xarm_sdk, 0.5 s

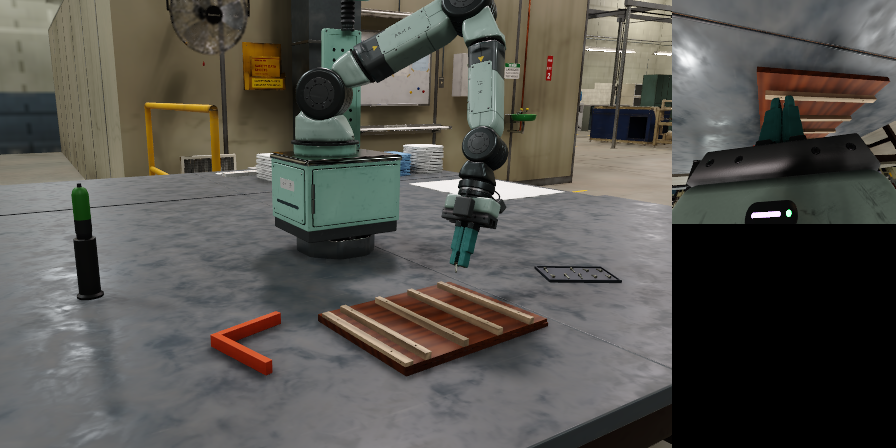R 404 44 69, 15 -37 -92, 93 37 0, 6. Camera 1164 -663 371, -85 48 -22, 50 87 0
arm.set_servo_cartesian([403.8, 43.8, 68.9, 179.8, 23.3, 111.8])
arm.set_gripper_position(54)

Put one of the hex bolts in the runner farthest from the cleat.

arm.set_servo_cartesian([404.1, 28.8, 50.0, 179.9, 28.0, 109.7])
arm.set_gripper_position(4)
